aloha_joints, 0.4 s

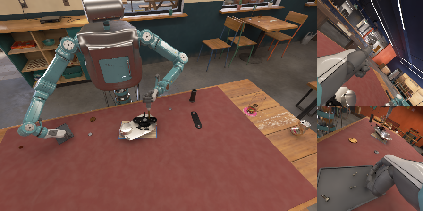R joints 34 45 -23 52 89 -88 -87, 405 -409 -3, -25 7 -96, 27 96 0, 0, tips 18 40 105, 19 54 106, 7 45 62. L joints 35 57 -58 113 41 14 102, 457 92 267, 0 -100 7, -100 0 -4, 0, tips 66 -95 79, 22 -37 71, 5 -35 68. Torso joints 314. Base. Camera 1103 17 850, -67 21 -71, 29 96 1
[0.603, 0.991, -1.013, 1.981, 0.714, 0.237, 1.788, 0.00, 0.066, -0.095, 0.079, 0.022, -0.037, 0.071, 0.005, -0.035, 0.068, 0.593, 0.788, -0.407, 0.908, 1.560, -1.543, -1.526, 0.00, 0.018, 0.040, 0.105, 0.019, 0.054, 0.106, 0.007, 0.045, 0.062, 0.314, 0.000, 0.000, 0.000]

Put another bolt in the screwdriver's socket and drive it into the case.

[0.601, 0.987, -1.019, 1.970, 0.713, 0.250, 1.791, 0.00, 0.064, -0.096, 0.079, 0.022, -0.038, 0.066, 0.005, -0.038, 0.061, 0.579, 0.814, -0.394, 0.973, 1.572, -1.557, -1.479, 0.00, 0.018, 0.045, 0.103, 0.020, 0.050, 0.105, 0.007, 0.045, 0.063, 0.314, 0.000, 0.000, 0.000]
